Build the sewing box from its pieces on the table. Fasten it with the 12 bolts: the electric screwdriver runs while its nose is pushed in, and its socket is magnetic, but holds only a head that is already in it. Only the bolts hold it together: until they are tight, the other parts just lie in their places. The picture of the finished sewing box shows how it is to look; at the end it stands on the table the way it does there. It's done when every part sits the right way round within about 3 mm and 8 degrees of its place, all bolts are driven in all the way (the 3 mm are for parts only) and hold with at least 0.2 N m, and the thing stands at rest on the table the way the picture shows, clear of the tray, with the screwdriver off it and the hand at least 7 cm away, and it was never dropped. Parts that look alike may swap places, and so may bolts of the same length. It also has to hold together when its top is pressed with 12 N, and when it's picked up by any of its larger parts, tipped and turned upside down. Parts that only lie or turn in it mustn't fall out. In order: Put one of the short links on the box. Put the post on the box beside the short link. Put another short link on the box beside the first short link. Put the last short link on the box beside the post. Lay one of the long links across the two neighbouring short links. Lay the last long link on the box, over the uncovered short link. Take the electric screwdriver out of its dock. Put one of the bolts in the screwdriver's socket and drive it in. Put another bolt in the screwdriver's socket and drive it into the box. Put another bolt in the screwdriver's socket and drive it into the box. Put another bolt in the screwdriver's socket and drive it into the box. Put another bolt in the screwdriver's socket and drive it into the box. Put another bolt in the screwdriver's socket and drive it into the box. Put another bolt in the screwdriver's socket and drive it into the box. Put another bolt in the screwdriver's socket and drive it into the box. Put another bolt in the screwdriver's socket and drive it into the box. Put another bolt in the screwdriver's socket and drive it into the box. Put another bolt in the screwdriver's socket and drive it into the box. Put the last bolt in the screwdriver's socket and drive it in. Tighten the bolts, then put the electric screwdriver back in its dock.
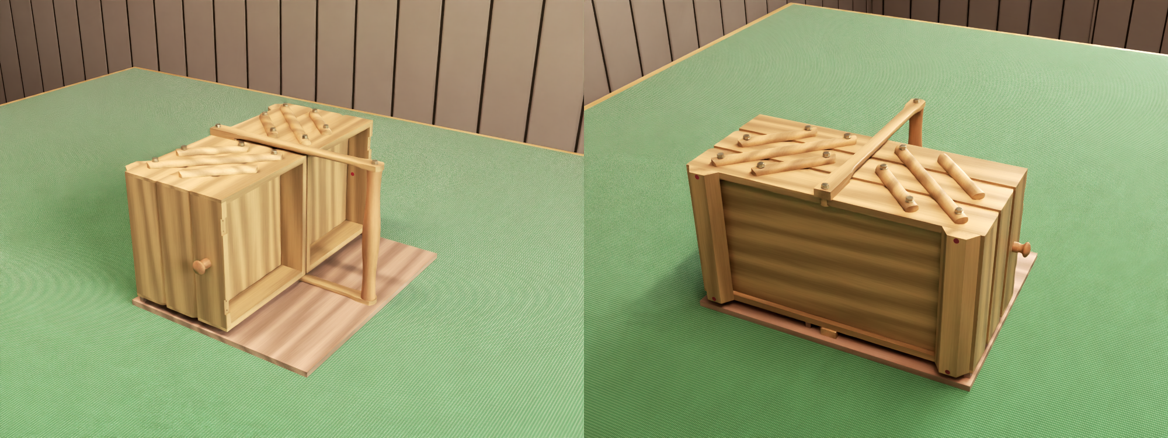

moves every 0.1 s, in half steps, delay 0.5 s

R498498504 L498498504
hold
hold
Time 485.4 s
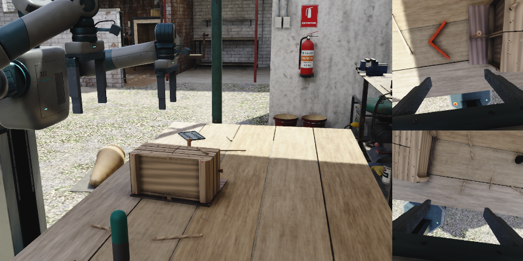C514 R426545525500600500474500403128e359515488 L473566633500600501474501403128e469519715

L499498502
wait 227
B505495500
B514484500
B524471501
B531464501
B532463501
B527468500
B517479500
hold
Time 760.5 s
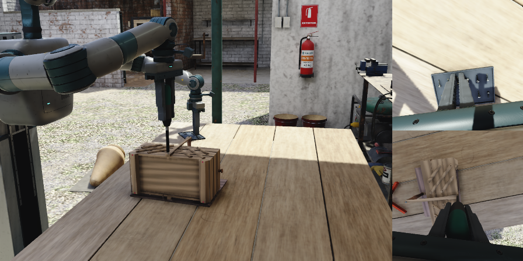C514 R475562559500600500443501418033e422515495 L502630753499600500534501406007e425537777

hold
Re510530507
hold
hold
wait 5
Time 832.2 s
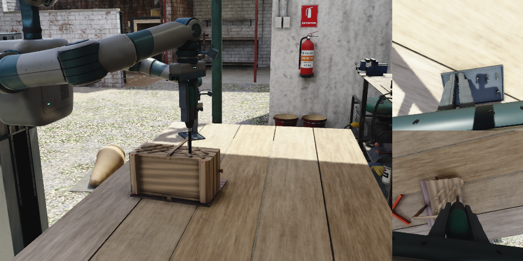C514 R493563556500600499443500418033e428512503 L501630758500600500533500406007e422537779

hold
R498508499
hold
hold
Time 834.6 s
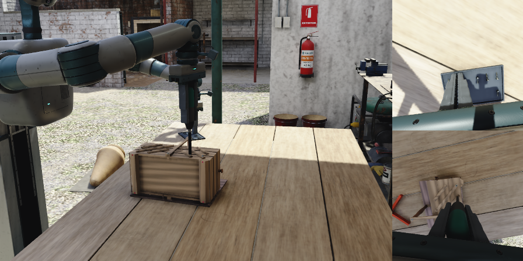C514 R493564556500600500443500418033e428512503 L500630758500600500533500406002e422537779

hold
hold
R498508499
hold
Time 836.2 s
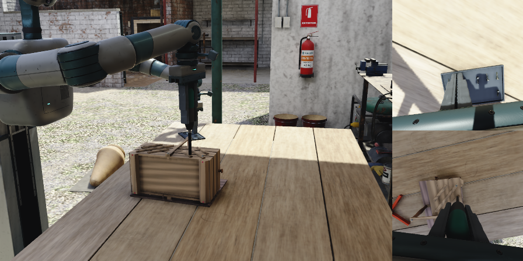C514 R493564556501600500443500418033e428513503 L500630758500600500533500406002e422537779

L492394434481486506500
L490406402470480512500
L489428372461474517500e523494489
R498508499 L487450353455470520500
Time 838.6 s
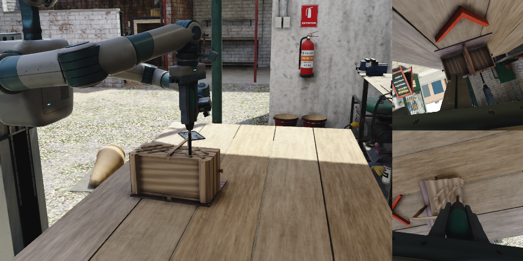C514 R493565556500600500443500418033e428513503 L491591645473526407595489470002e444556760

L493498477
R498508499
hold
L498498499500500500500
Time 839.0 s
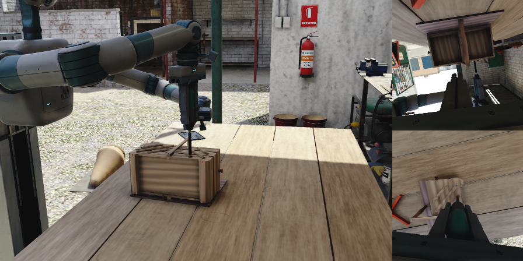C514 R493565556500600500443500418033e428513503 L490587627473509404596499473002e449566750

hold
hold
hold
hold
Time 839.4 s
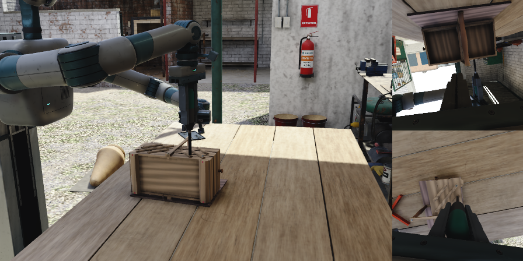C514 R493565556500600500443500418033e428513503 L489587623473507404596500473002e449567748

hold
hold
hold
hold
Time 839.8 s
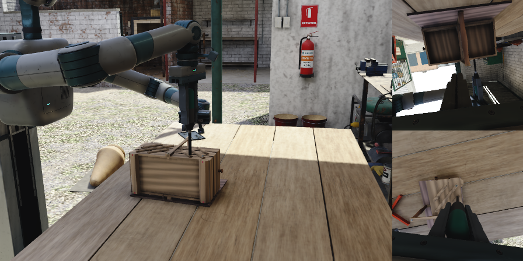C514 R493565556500600500443500418033e428513503 L489587623473507404596500473002e449567748

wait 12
R498506499
R496486498
R498460499
R496440522e506450521
R493428555
R490438593
R489460619
R489478633
R489484637e546480589
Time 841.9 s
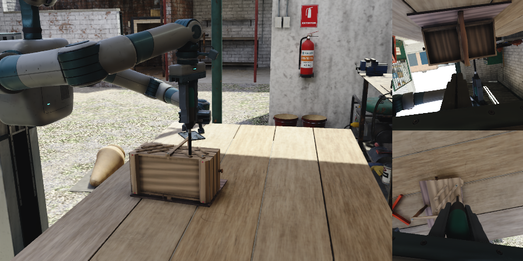C514 R493561557500600500443500418033e428510504 L489587623473507404596500473002e449567749

R488486639
R487484641
R489486641
R489486641
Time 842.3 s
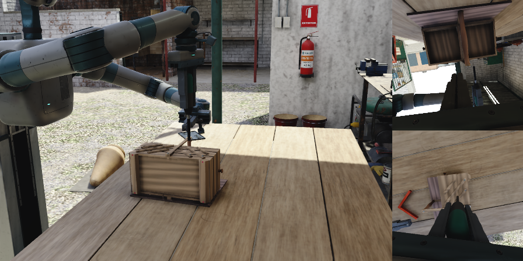C514 R492554571501600499443500418033e433503514 L489587623473507404596500473002e449567749

R490488640
R490488635
R491500611
R491516578
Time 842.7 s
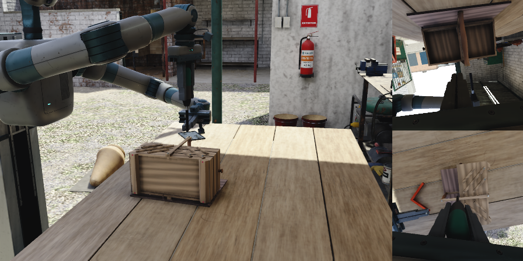C514 R491552593500600499443500418033e440500529 L489587623473507404596500473002e449567749

R493522541
hold
R496504503
hold
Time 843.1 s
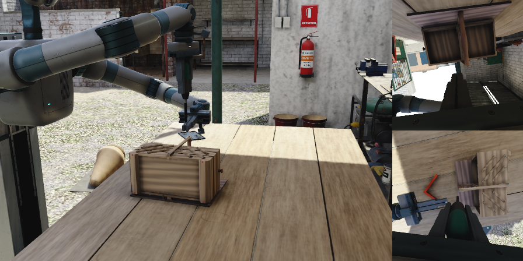C514 R489550618500600499443500418033e445498547 L489587623473507404596500473002e449567748

hold
hold
R498496499
hold
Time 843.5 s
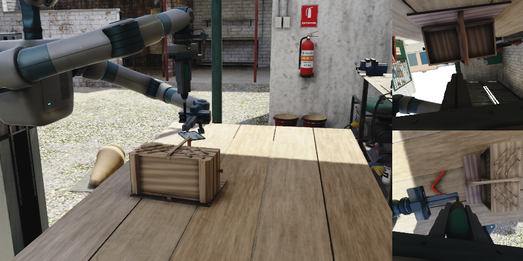C514 R489554624500600500443500418033e446500551 L489587623473507404596500473002e449567748

hold
hold
hold
hold
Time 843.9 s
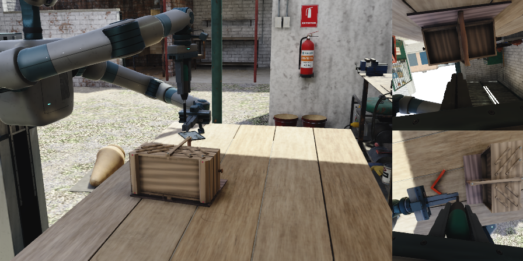C514 R489554624500600500443500418033e446500551 L489587623473507404596500473002e449567748

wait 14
R495504496
R495510496
R495516496
R497516496
R496516498
R496516498
R497516496
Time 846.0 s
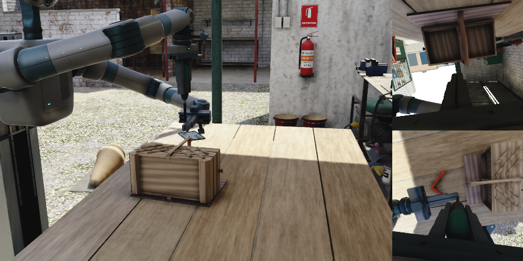C514 R489554624500600500443500418033e446500551 L489587623473507404596500473002e449567748

R497514496
hold
R498508499
hold
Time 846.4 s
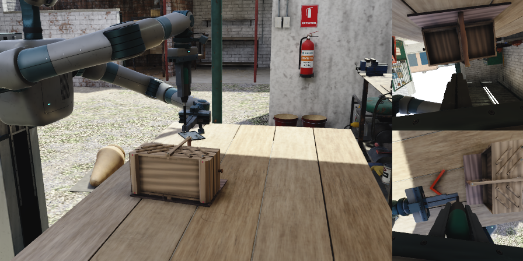C514 R489557623500600500443500418033e447502550 L489588623473508404596500473002e449567749

R497506501
R496504500
R495504497
R495502497
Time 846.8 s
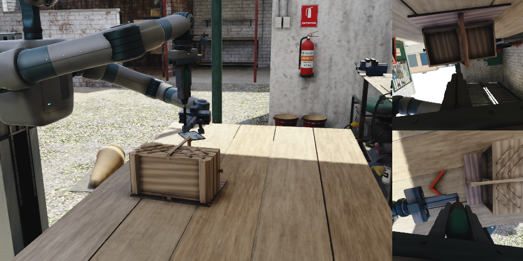C514 R489558623500600500443500418033e447502550 L489588623473508404596500473002e449567748

R497498496
R497494496
R498490499
R496492498
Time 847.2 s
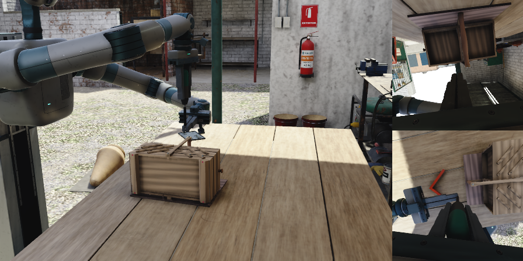C514 R489558624500600500443500418033e447502550 L489588623473508404596500473002e449567748

hold
hold
hold
hold
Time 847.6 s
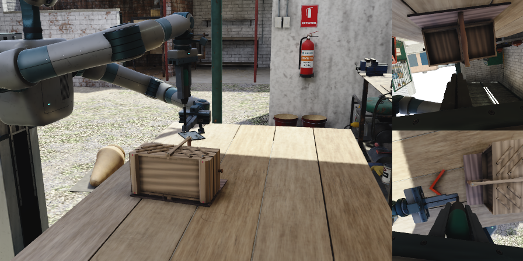C514 R489557623500600500443500418033e447502550 L489587623473508404596500473002e449567748

hold
hold
hold
hold
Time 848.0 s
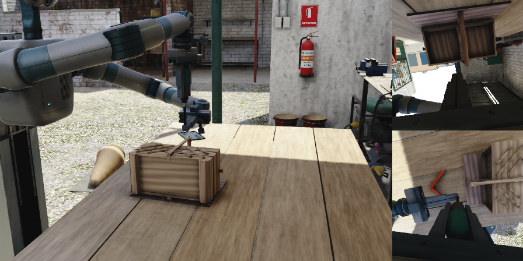C514 R489557623500600500443500418033e447502550 L489587623473507404596500473001e449567748

hold
hold
hold
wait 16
L496498498500500500514
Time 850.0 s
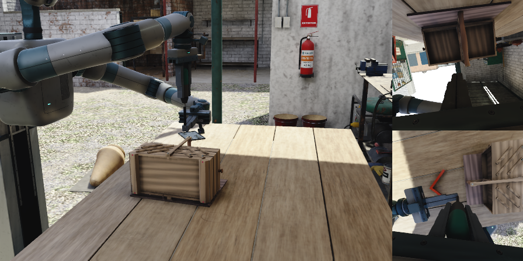C514 R489557623500600500443500418033e447502550 L489587623473507404596500473001e449567748

L496498498500500500508
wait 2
R498494499 L498498504
R498490499 L500498509
R496482489 L503498521
R496470471 L506498534e495490511
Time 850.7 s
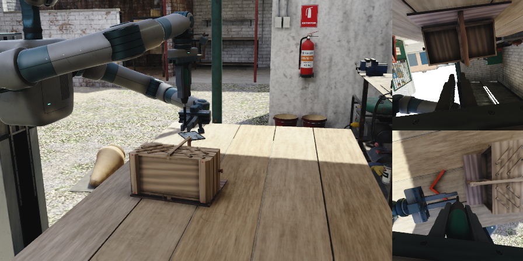C514 R489557623500600500443500418033e447502550 L489587623473507404596500473007e449567748

R495466442 L508502548504500495500
R495476404 L510508563513502486500
R494488375 L511518583524504474500
R493496359 L511526605534506463500
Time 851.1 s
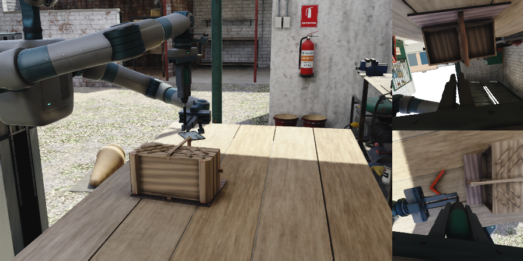C514 R489556623500600500443500418033e446501550 L489587625473507404596500473007e449567749

R494500352e461510388 L514532627542508456500
R493500354 L514536640546512451500
R493500354 L515538647548516452500e475428548
R490500355 L517538648548518452500
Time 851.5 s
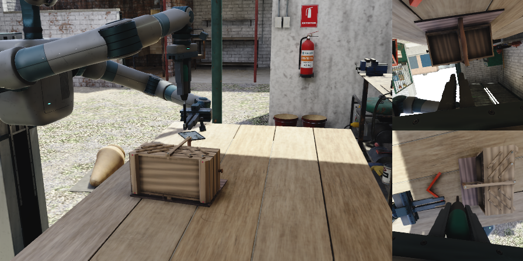C514 R489553608501600500443501418033e444500539 L491589636473516405596494472007e447562754

R491510371 L521538650550520453500
R493522401 L521538650549522455500
R495524437 L521536653550526457500
R497516470 L521536655551528460500
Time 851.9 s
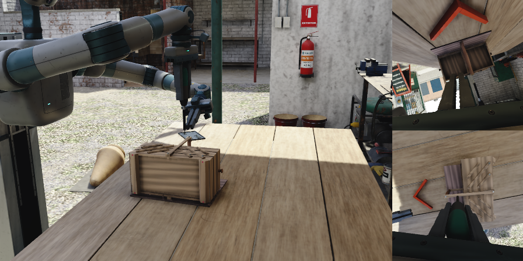C514 R488553585501600500443501418033e437502521 L494596658476545414590478462007e442551763

R498506490500500500500 L521534655551530463500
L518532655553530464500e483468516
L519530654554532466500
L519528654555534469500
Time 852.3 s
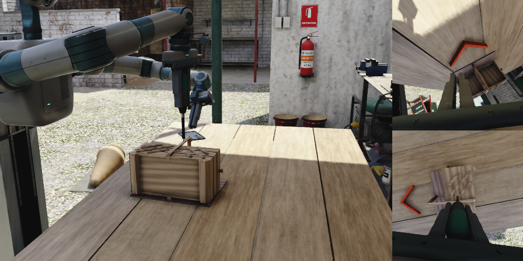C514 R487557569501600500443500418033e430505508 L497602682481571433577469445007e437543769

L521530655554536471500
L521532655554536475500
L520546643551534478500
L516566623545530484500
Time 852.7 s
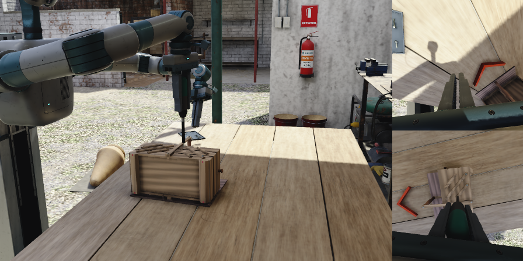C514 R488557569500600500443500418033e430506507 L501607708488590459560473425007e433537773

R496496498 L512580590535522488500
L505582554521514493500
L502566523
L498538508
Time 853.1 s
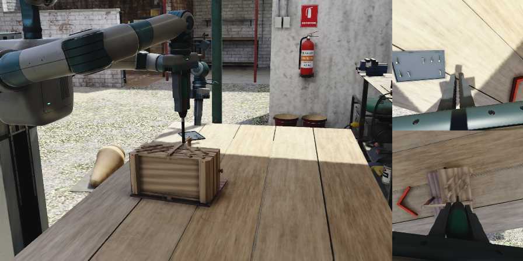C514 R488557569500600500443500418033e430506507 L504612730495599484543488411007e430535775

L497516501503502499500
hold
hold
hold
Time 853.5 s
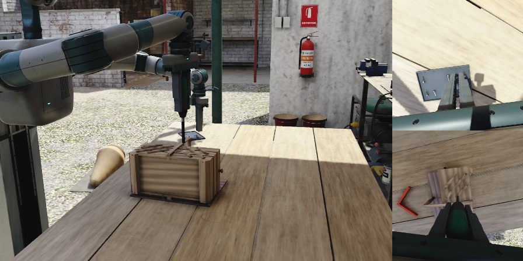C514 R488557569500600500443500418033e430506507 L506625742499600499534500406007e430538775

hold
hold
hold
hold
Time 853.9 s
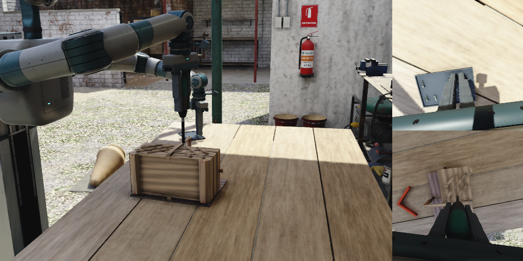C514 R487557569500600500443500418033e430506507 L506627742499600500533501406007e430539774

hold
hold
hold
hold
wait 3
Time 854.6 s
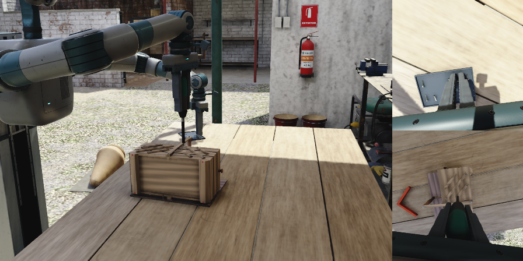C514 R487557569500600500443500418033e430506507 L506627742499600500533501406007e430539774

hold
hold
hold
hold
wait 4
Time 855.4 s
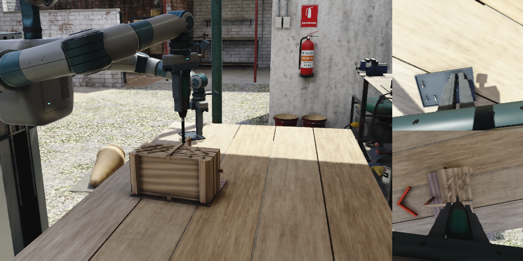C514 R487557569500600500443500418033e430506507 L506627742499600500533501406007e430539774

hold
hold
hold
hold
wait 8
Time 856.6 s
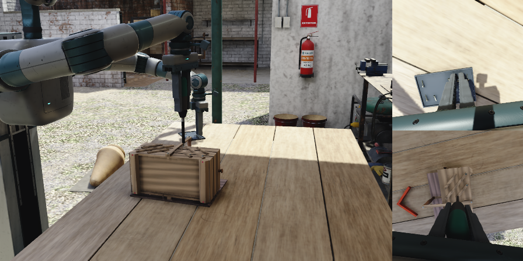C514 R487557569500600500443500418033e430506507 L506627742499600500533501406007e430539774

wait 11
R496500500 L498500499501496498500
R492502503 L500504500501492498500
R491504505 L500510500
R491504505 L500514500
L498512499
R495500502
